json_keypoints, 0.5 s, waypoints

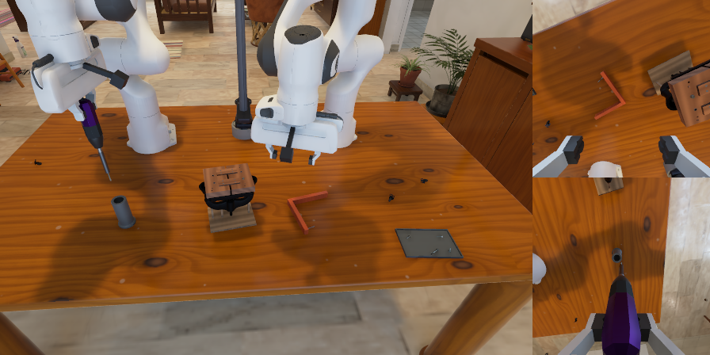R 480 -337 357, 5 1 -100, 99 -10 5, 32. L 502 116 233, 0 0 -100, -31 -95 0, 80. Camera 1118 3 669, -78 6 -63, 7 100 1
{"right": {"points": [473.9, -337.6, 476.6, 453.7, -334.1, 355.5, 505.5, -339.4, 358.0]}, "left": {"points": [502.0, 116.5, 352.7, 486.8, 68.7, 232.7, 518.2, 163.7, 232.6]}}

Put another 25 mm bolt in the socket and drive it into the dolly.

{"right": {"points": [473.6, -337.3, 477.7, 458.0, -334.5, 356.8, 501.1, -338.9, 358.9]}, "left": {"points": [519.4, 235.2, 358.7, 530.4, 186.5, 238.7, 508.1, 284.0, 238.7]}}
